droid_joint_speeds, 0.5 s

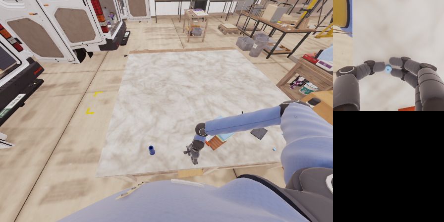R joints 60 48 -113 122 -59 -40 149, 398 -232 3, 0 0 -100, 99 14 0, 8, tips 0 -18 158, 15 10 158, -15 15 160. Torso joints 903. Base. Head -4 51. Camera 131 -12 952, 62 -4 -78, -7 -100 0

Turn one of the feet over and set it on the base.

[0.00, 0.01, 0.00, 0.01, 0.01, 0.00, -0.01, 1.00, 0.000, 0.002, 0.000, 0.000, 0.000, 0.000, 0.000, -0.002, -0.001, 0.000, 0.000, 0.000, 0.000, 0.00, 0.00]
